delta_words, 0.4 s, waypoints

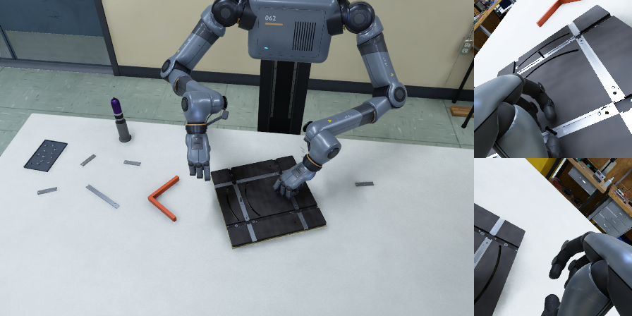R -104 943 824, 0 100 -1, 3 -1 -100, 9, tips 17 28 107, 26 65 109, 6 44 75, -13 40 67. L 174 1068 849, 0 100 3, 89 -1 45, 9, tips 17 -28 107, 26 -65 109, 6 -44 74, -13 -40 65. Base. Camera 1087, 0 73 69, 100 0 0

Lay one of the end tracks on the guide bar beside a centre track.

R down 1 tipaway 0t500500499i500500500m500500500r500500500 L up 20 open 1t500501500i500500500m500500501r500500502
